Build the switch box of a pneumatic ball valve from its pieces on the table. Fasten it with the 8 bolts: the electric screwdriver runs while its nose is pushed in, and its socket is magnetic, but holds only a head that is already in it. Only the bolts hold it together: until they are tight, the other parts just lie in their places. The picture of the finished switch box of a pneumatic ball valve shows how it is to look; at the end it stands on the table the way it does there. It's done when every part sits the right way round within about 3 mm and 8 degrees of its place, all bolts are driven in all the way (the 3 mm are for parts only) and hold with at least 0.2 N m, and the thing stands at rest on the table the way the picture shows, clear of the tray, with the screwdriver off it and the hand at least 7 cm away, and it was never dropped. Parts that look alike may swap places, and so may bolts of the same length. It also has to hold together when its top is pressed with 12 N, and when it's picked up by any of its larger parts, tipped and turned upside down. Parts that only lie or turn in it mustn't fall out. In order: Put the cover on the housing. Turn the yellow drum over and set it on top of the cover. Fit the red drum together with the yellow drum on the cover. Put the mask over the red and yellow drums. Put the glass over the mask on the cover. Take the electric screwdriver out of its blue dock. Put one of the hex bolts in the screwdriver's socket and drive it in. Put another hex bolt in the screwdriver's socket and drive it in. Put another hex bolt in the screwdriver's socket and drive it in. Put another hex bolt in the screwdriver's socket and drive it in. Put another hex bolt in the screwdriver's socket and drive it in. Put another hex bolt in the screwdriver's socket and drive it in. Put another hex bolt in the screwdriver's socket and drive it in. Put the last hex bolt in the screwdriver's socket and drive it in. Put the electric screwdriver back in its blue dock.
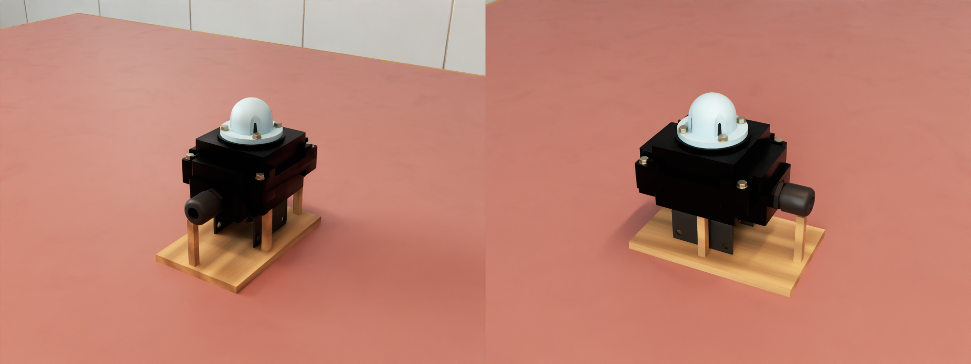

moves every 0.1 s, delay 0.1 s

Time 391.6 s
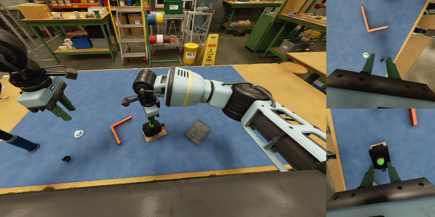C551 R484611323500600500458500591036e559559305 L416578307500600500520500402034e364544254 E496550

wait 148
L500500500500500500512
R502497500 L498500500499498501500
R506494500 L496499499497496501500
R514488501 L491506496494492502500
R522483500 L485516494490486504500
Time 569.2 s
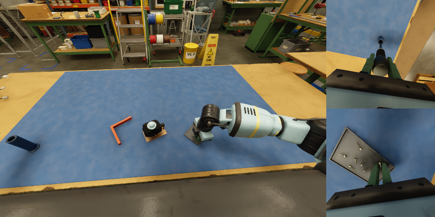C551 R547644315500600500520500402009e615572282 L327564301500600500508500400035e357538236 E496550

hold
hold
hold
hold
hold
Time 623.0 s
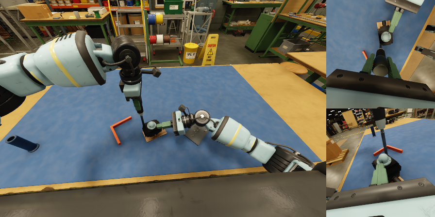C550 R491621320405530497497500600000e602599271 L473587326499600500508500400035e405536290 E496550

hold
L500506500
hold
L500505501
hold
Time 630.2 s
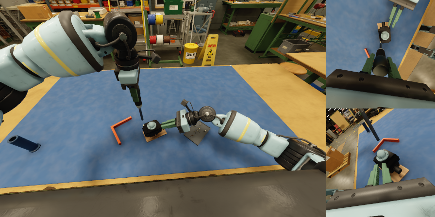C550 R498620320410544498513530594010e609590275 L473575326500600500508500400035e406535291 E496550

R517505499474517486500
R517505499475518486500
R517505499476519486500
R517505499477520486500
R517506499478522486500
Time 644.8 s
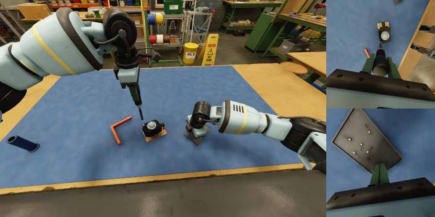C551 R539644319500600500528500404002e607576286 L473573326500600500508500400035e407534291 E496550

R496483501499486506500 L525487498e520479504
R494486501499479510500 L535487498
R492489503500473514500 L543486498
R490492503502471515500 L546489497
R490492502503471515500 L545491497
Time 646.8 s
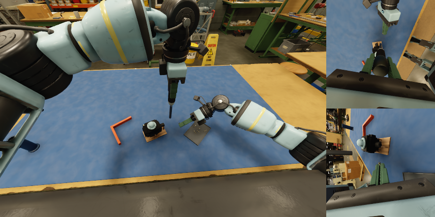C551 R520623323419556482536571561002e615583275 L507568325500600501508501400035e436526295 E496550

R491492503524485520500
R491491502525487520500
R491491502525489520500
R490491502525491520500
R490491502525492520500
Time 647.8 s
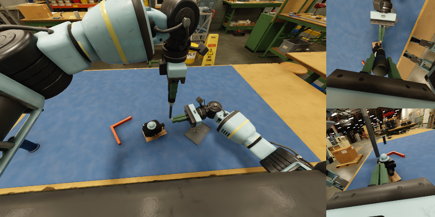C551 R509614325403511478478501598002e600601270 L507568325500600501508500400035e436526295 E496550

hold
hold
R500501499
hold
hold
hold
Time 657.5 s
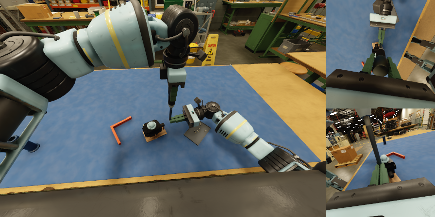C551 R507614325403512479478500598002e599601270 L507572325500600500508500400035e436529296 E496550

hold
hold
hold
hold
hold
hold
hold
hold
L500501500
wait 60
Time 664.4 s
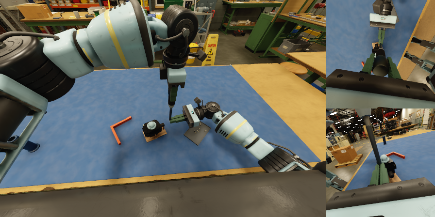C551 R507615325403512478478500598002e599601270 L507572325500600501508501400035e436529296 E496550

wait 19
R500499500500500500514
R500499500500500500510
hold
hold
hold
hold
L500500500
L499499500
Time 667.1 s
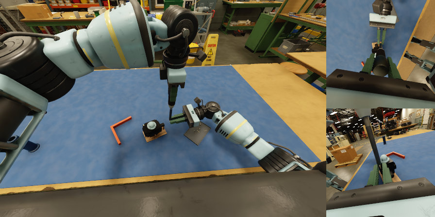C551 R507614325403512479478500598012e599601270 L507572325500600500508500400035e436529296 E496550

L497498499
L495496499
R501500500500500500488 L487494499
R502498500 L473492499
R496495500501501497500 L460493500
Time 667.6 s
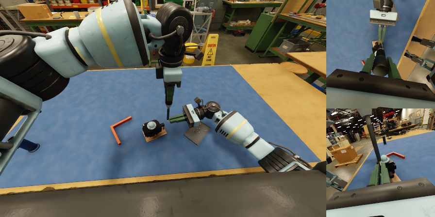C551 R507614325403512479478500598000e599601270 L503571324500600501508501400035e433528296 E496550

R483493498501502493500 L454496500
R470492495502503490500 L456502500
R461492494502503488500 L462508501e467504492
R461495494502503489500 L473511501
R470501495 L488511500
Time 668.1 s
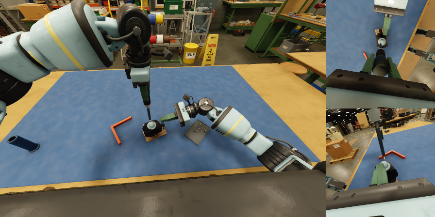C551 R493611323405528483482500598000e599598275 L481573325500600501508501400035e413530293 E496550

R480506496 L498509500
R486504498500500500500 L501504500
R490502499 L501502500
R493502499
R496503499
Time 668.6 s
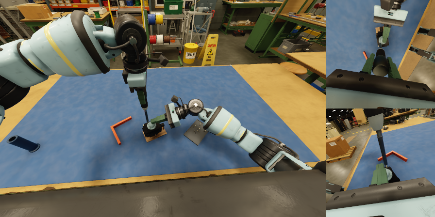C551 R484613321406531484483500599000e593598278 L479576325500600500508500400035e410532292 E496550

R499504500
R501505500
R501505500
R500505500
R500505500
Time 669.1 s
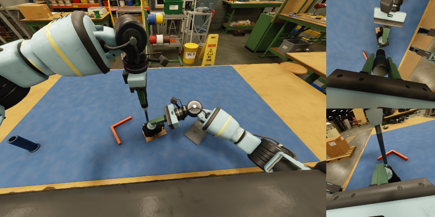C551 R483615321406531484483500599000e592599278 L479576325500600500508500400035e410532292 E496550

R501506500
R501506500
hold
hold
hold
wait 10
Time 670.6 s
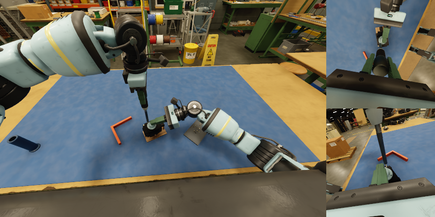C550 R483615321406529484483500599000e591600277 L479576325500600501508500400035e410532292 E496550

hold
hold
hold
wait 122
L499500501
L499501501
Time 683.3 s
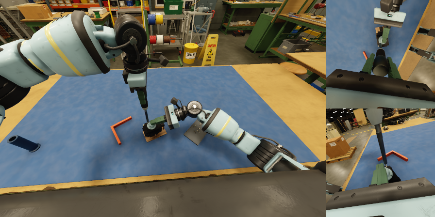C550 R483615322406529484483500599000e591600277 L479576325500600501508501400035e410532292 E496550

L500502500
L500503500
hold
L500501501
L500501501
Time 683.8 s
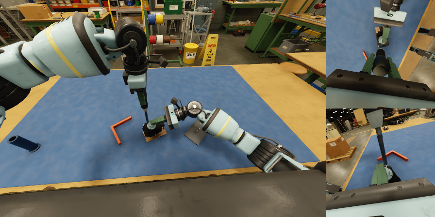C550 R483615321406529484483500599000e591600277 L479577325500600501508500400035e409533292 E496550

L500502501
hold
L499501500
L499501500
L500502501
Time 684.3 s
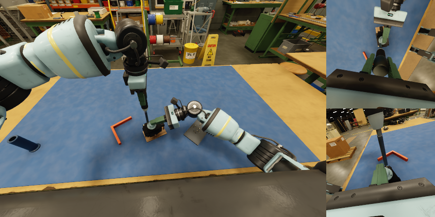C550 R483615321406529484483500599000e591600277 L479578325500600501508501400035e409533292 E496550

L500502501
hold
L500501501
L500501501
L500501500
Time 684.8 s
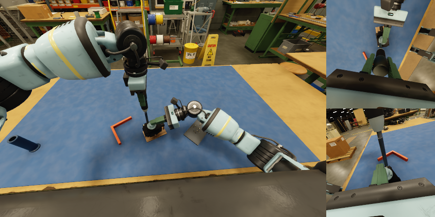C550 R483615322406529484483500599000e591600277 L479579325500600501508501400035e409534292 E496550

hold
hold
hold
Le502516503
Re503499502
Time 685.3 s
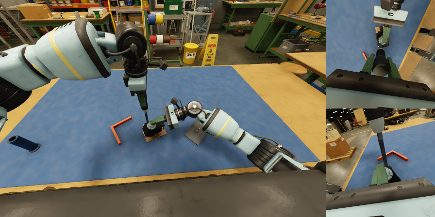C550 R483615321406529484483500599000e591600277 L479579325500600501508501400035e409534292 E496550

hold
hold
hold
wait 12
L500501501
hold
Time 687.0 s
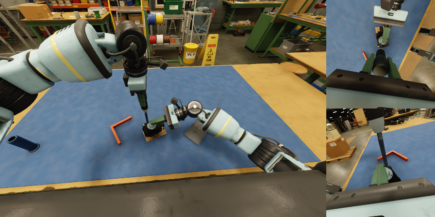C550 R483614321406529484483500599000e592599278 L479579324500600501508501400035e409537292 E496550

hold
L500500500
L500501500
hold
hold
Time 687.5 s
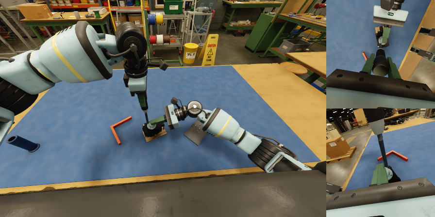C550 R483614321406529484483500599000e592599278 L479580324500600501508501400035e409538292 E496550

L499500501
L499501501
hold
hold
L500501500
hold
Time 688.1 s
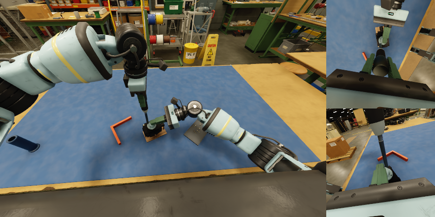C550 R483614321406529484483500599000e592599278 L479580324501600501508500400035e409538292 E496550

hold
hold
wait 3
Le503511501
hold
L500500501
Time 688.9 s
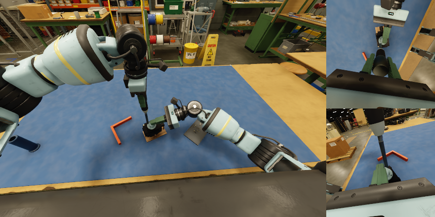C550 R483615321406529484483500599000e592599278 L479581325501600501508501400035e409541293 E496550

hold
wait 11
L500501500
L500503500
L500504501
L500504501
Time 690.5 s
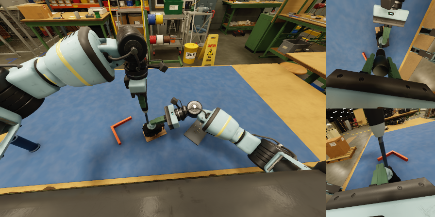C550 R483615321406529484483500599000e592599278 L479582325500600501508501400035e410542293 E496550

L500505501
hold
L500505501
hold
hold
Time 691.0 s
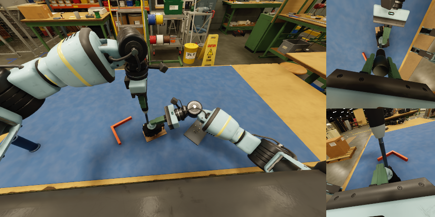C550 R483615322406529484483500599000e592599278 L479582325500600500508500400035e410542293 E496550

L499505500
hold
L499505501
L500505501
hold
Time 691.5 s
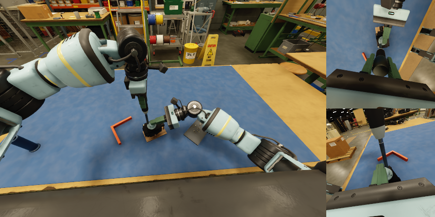C550 R483615322406529484483500599000e592599278 L479582325501600501508501400035e410542293 E496550

L500505501
L499506501
hold
hold
hold
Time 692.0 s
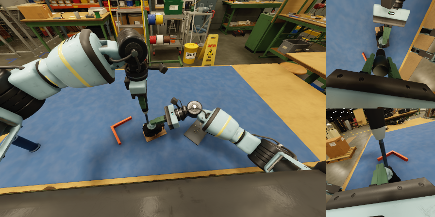C550 R483615322406529484483500599000e592599278 L479583325501600500508500400035e410543293 E496550

hold
hold
L500506501
hold
hold
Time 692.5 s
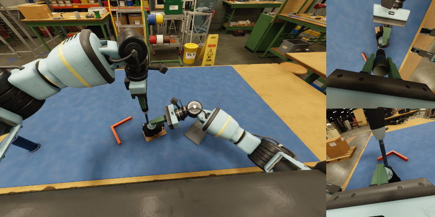C550 R483615322406529484483500599000e592599278 L479583325501600500508500400035e410543293 E496550

hold
hold
L499506500
hold
hold
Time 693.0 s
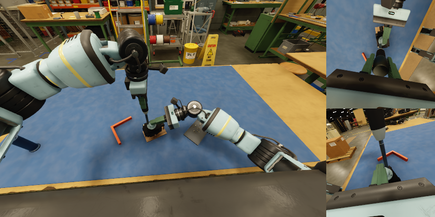C550 R483615322406529484483500599000e592599278 L479583325500600501508501400035e410543293 E496550

L500505501
L500506501
hold
hold
hold
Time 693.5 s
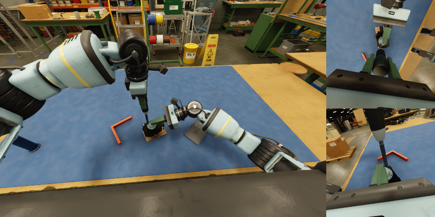C550 R483615322406529484483500599000e592599278 L479583325500600501508501400035e410543293 E496550

hold
L500506501
hold
hold
L499506501
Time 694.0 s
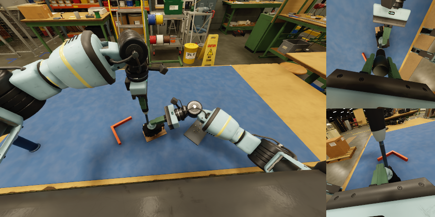C550 R483615322406529484483500599000e592599278 L479584325500600501508500400035e410543293 E496550

hold
hold
L500506500
hold
hold
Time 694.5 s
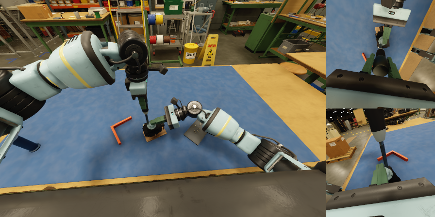C550 R483615322406529484483500599000e592599278 L479584325500600501508501400035e410543293 E496550

hold
L499506501
hold
hold
L500506501
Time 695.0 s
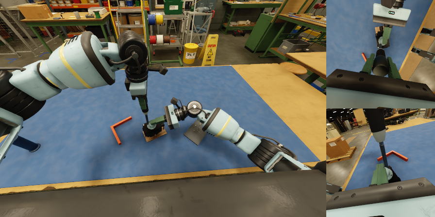C550 R483615322406529484483500599000e592599278 L479584325501600501508501400035e409543293 E496550

hold
hold
hold
hold
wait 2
Le503520501
